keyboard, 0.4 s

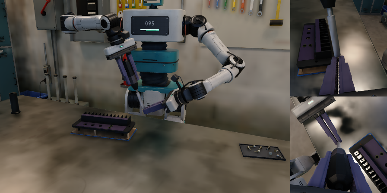R -56 251 1064, 34 94 4, -84 32 -44, 33. L 7 393 1062, -79 47 40, 36 -17 92, 4. Base. Camera 495, 0 29 96, 100 0 0

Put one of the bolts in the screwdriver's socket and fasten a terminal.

R> x33 L> f1 z15
